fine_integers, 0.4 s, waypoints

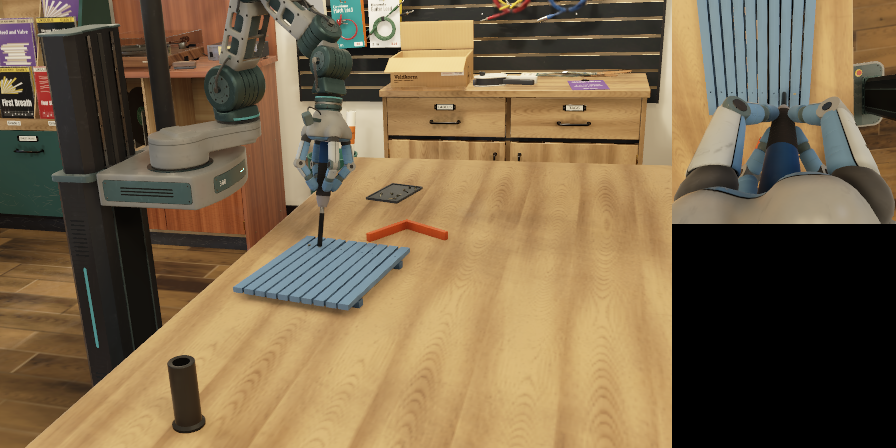R 444 -73 917, -3 -29 -96, -61 76 -21, 25, tips 0 -22 155, 21 0 155, 0 22 155, -22 0 155. Base. Camera 994 -1667 1400, -30 90 -32, 95 30 -5
44375,-7295,91745,9583,-28354,4030,2460,0,-2210,15538,2060,0,15523,0,2150,15523,-2182,0,15531,0,0,0

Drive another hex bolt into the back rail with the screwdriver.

44420,-7088,92239,9557,-28313,4258,977,-100,-289,14518,-737,-100,13826,-700,-939,13542,1316,-100,13133,-9,1,-4
